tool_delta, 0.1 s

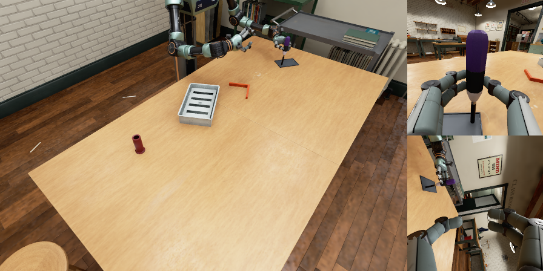R 267 563 1284, 87 -4 49, 3 -99 -13, 40, tips 0 -29 129, 12 28 131, -12 28 131. L 551 748 1539, 17 7 -98, -99 1 -17, 24, tips 0 21 145, 12 -21 146, -12 -21 146. Base. Camera 877, -1 72 69, 100 1 0

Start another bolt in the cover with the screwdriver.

R500500500500500500501t500500500i500500500m500500500 L500501498478500501486t500477491i500518493m500518493 B500500500
